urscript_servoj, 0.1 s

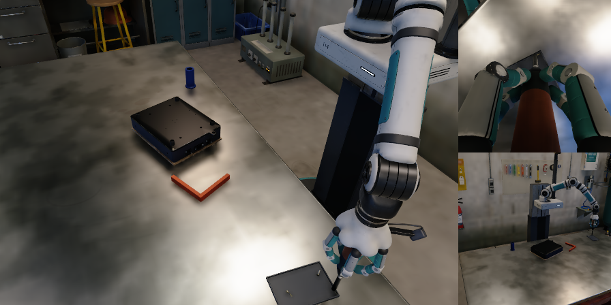R joints -51 57 80 -1 43 51, 459 484 132, 2 -1 -100, 100 2 2, 30, tips 0 -22 146, 22 -6 146, 14 20 146, -13 20 147, -21 -6 146. Torso joints 791. Base. Camera 874 729 773, -34 -68 -65, -90 43 2
servoj([-0.8854, 1.0008, 1.3929, -0.0220, 0.7434, 0.8844])
rq_move(206)
set_thumb([0.000, -0.022, 0.146])
set_index([0.022, -0.006, 0.146])
set_middle([0.014, 0.020, 0.146])
set_ring([-0.013, 0.020, 0.147])
set_little([-0.021, -0.006, 0.146])
set_torso([0.791])
set_base([0.000, 0.000, 0.0000])

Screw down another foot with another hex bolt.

servoj([-0.8870, 0.9907, 1.3949, -0.0223, 0.7529, 0.8863])
rq_move(230)
set_thumb([-0.001, -0.004, 0.136])
set_index([-0.007, 0.006, 0.126])
set_middle([-0.010, -0.005, 0.123])
set_ring([0.011, -0.006, 0.123])
set_little([0.007, 0.005, 0.127])
set_base([0.000, 0.000, 0.0006])
